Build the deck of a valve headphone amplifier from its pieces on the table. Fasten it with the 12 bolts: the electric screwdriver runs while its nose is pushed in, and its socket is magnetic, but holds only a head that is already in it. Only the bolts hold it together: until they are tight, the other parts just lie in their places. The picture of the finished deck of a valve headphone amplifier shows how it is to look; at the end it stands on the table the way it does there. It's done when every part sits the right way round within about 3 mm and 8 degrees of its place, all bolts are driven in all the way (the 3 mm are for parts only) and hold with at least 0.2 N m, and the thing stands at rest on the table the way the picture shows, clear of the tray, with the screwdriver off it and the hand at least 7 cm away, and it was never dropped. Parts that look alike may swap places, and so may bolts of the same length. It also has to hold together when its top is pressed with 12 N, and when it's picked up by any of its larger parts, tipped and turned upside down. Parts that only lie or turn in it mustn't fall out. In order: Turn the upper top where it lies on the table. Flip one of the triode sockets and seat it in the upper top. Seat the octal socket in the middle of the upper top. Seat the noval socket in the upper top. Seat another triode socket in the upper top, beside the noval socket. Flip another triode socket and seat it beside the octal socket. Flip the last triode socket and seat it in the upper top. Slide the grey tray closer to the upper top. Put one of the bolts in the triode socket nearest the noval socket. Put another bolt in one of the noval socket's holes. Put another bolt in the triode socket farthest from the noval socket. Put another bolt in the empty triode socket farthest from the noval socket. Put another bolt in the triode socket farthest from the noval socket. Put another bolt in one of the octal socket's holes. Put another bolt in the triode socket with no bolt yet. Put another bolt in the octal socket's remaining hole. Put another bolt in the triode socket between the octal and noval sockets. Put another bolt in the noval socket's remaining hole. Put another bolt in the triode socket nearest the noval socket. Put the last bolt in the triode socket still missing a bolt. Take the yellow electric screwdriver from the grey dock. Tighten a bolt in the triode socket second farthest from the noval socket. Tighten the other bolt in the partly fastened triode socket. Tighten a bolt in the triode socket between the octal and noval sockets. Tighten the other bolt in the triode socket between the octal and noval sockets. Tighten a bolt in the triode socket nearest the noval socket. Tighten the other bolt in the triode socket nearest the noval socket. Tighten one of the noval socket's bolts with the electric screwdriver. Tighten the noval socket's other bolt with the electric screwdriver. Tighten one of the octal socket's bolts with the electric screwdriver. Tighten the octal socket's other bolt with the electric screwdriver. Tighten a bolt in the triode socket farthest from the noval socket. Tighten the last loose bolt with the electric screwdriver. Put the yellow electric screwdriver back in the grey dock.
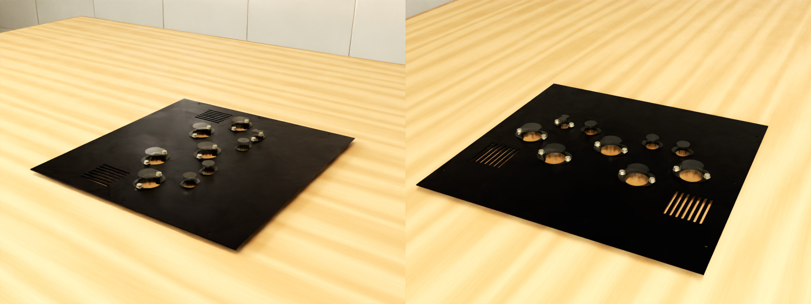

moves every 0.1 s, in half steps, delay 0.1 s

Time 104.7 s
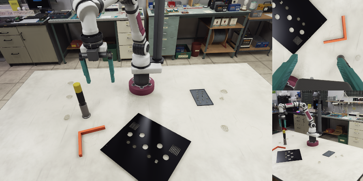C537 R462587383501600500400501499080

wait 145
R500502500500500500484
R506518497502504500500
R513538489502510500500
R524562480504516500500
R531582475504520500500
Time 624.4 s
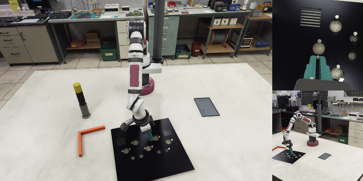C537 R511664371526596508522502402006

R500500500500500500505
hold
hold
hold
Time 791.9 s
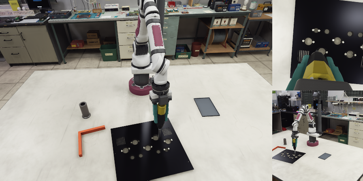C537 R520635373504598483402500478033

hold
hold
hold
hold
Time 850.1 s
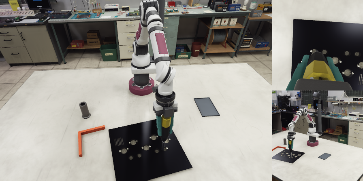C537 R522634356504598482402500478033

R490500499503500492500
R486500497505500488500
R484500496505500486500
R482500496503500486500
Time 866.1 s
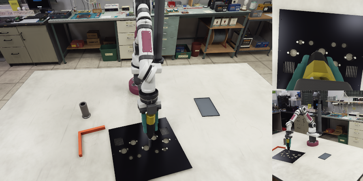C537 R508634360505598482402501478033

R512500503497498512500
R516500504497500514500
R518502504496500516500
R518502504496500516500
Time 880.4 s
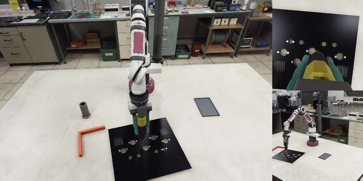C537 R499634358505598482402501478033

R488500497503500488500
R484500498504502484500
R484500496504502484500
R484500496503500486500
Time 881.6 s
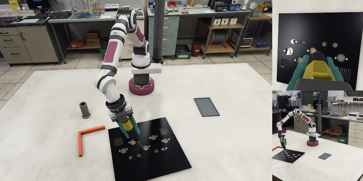C537 R491635356534594489407531479033

R484504494501500486500
R488504497503500488500
R490504497503500492500
R492498499
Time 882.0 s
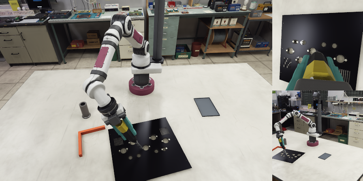C537 R488636355543590491411540479033

R494492499
R500486500497500506500
R504482502497500512500
R504476502497500514500
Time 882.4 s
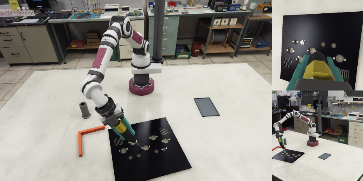C537 R487635355543590491411540480033

R498472502497500514500
R494474499496500518500
R490480501496500526500
R488486501493500531500
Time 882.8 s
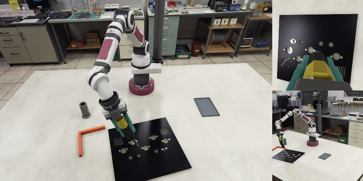C537 R486630355532594488407529479033

R486490503493500533500
R488496501493500529500
R492502501494500524500
R496502500496500516500
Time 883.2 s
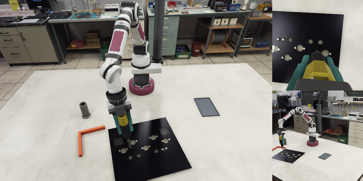C537 R484629355511598484403507478033

R498500502
hold
hold
hold
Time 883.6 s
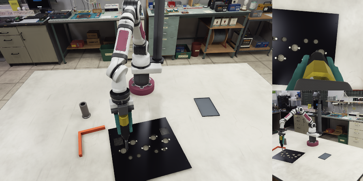C537 R483629356504598482402500478033

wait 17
R502502504
R501508510
R501512512
R499508508
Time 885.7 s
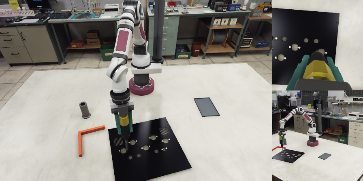C537 R483631357504598482402500478033

R498502502
R498500498
R498500498
R500502500
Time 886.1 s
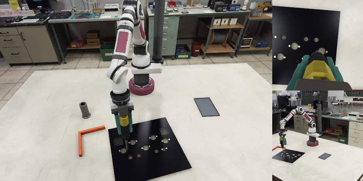C537 R483632357504598482402500478033

R500502500
hold
R500500500
R500500498
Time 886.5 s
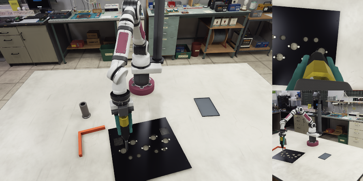C537 R483632357504598482402500478033

hold
R502500498
hold
hold
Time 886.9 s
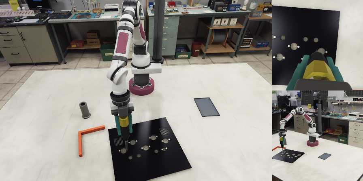C537 R483633357504598483402500478033

hold
R500500500
hold
R500502500
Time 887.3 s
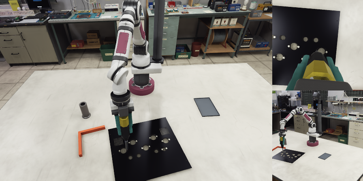C537 R483633357503598483402500478033

R500504500
R500506500
R500508500
R500510498
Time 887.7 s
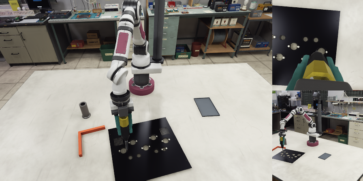C537 R483633357504598483402500478033

R500510498
R500508500
R500508500
hold
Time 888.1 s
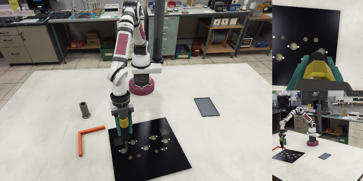C537 R483634357504598483402500478033

hold
hold
hold
hold
R500510500
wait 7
R502512500
hold
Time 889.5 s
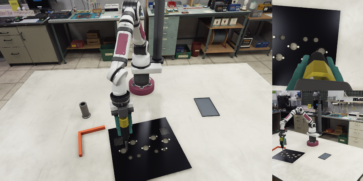C537 R483634357504598483402500478033

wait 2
R500512500
hold
R500514500
hold
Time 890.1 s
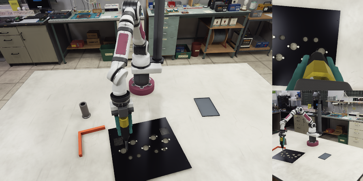C537 R483634357504598483402500478033

hold
hold
hold
hold
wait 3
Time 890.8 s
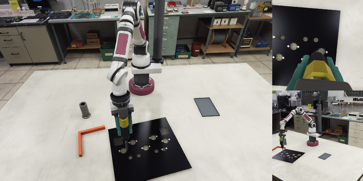C537 R483634357504598483402500478033

hold
hold
hold
hold
hold
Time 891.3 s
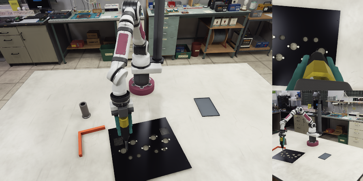C537 R483634357504598483402500478033

hold
hold
hold
hold
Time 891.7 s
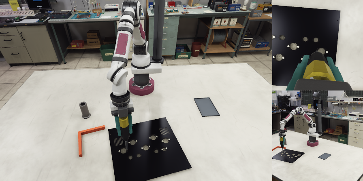C537 R483634357504598483402500478033

R500508500
R500500500
R500490500
R500482498
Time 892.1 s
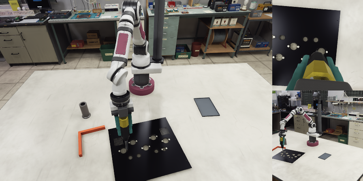C537 R483633357504598482402500478033

R500482498
hold
hold
hold
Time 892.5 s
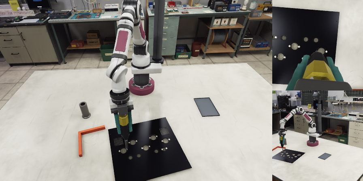C537 R483631357504598482402500478033

hold
hold
R500494500
R502486498
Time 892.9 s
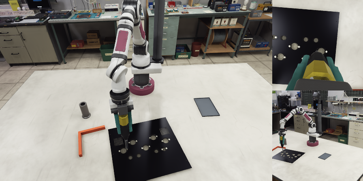C537 R483631357504598482402500478033

R502484496
R501494494
R501504494
R500504496498500500500
